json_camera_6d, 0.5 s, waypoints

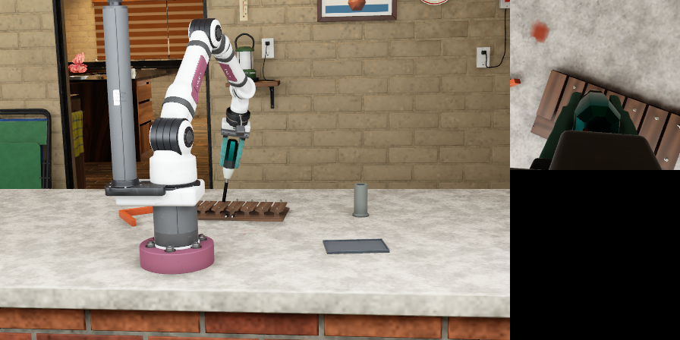R -76 -22 2011, -17 85 50, 99 13 11, 33. Camera 487, -2 -98 -18
{"arm": {"position": [-0.076, -0.022, 2.011], "rotation": [-0.026, -0.510, 0.860, 0.985, 0.133, 0.109], "gripper": 0.033}}

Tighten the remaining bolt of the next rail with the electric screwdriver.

{"arm": {"position": [-0.052, -0.017, 2.010], "rotation": [0.034, -0.520, 0.853, 0.942, 0.302, 0.146], "gripper": 0.000}}
